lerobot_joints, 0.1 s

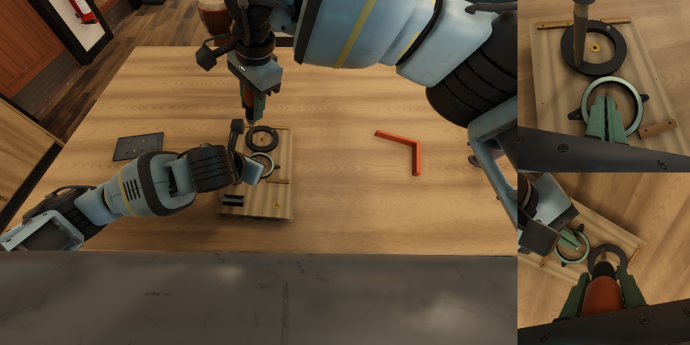R joints 127 8 -85 79 -88 92 -57, 547 21 184, 7 6 -100, 79 61 9, 37. L joints 78 26 -67 124 25 -84 -130, 486 17 49, 57 -33 -75, -49 -87 0, 2. Torso joints 346. Base. Camera 201 1 471, 51 1 -86, 1 -100 0
{"right_j1.pos": 126.7, "right_j2.pos": 8.3, "right_j3.pos": -84.8, "right_j4.pos": 78.8, "right_j5.pos": -88.4, "right_j6.pos": 92.4, "right_j7.pos": -57.1, "right_grip.pos": 34, "left_j1.pos": 78.4, "left_j2.pos": 26.3, "left_j3.pos": -67.4, "left_j4.pos": 124.0, "left_j5.pos": 25.0, "left_j6.pos": -83.6, "left_j7.pos": -129.9, "left_grip.pos": 2, "t1.pos": 346.3, "forward.pos": 0.0, "left.pos": 0.0, "turn_left.pos": 0.0}

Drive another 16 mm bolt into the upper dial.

{"right_j1.pos": 126.7, "right_j2.pos": 8.1, "right_j3.pos": -84.8, "right_j4.pos": 78.4, "right_j5.pos": -88.2, "right_j6.pos": 92.7, "right_j7.pos": -57.4, "right_grip.pos": 0, "left_j1.pos": 78.1, "left_j2.pos": 26.2, "left_j3.pos": -67.9, "left_j4.pos": 122.9, "left_j5.pos": 25.4, "left_j6.pos": -83.8, "left_j7.pos": -130.2, "left_grip.pos": 0, "t1.pos": 345.9, "forward.pos": 0.0, "left.pos": 0.0, "turn_left.pos": 0.0}
